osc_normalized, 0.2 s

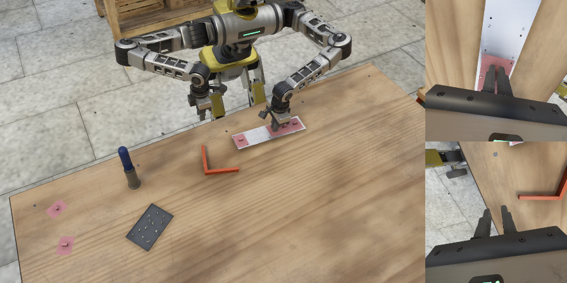R 330 -299 882, 0 0 -100, 100 0 0, 22. L 424 -12 789, 0 0 -100, -100 0 0, 7. Base. Camera 1164 -569 1876, -56 21 -80, 35 94 0

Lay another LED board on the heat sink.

[0.000, 0.000, 0.000, 0.000, 0.000, 0.000, 0.61, 0.004, 0.000, -0.020, 0.000, 0.000, 0.000, 1.00, 0.000, 0.000, 0.000]
